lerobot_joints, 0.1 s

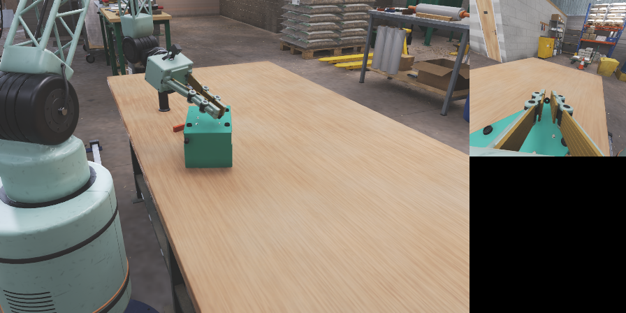R joints 11 37 140 -63 69 -2, 332 -345 176, -55 -74 -38, -80 60 -1, 15. Torso joints 15. Base. Camera -652 -447 538, 89 4 -46, 5 -100 0
{"j1.pos": 10.8, "j2.pos": 37.3, "j3.pos": 140.1, "j4.pos": -63.5, "j5.pos": 68.8, "j6.pos": -2.2, "grip.pos": 9, "t1.pos": 15.0, "forward.pos": 0.0, "left.pos": 0.0, "turn_left.pos": 0.0}

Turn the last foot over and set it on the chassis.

{"j1.pos": 3.9, "j2.pos": 40.3, "j3.pos": 140.4, "j4.pos": -65.2, "j5.pos": 73.0, "j6.pos": 0.7, "grip.pos": 6, "t1.pos": 15.0, "forward.pos": 0.0, "left.pos": 0.0, "turn_left.pos": 0.0}
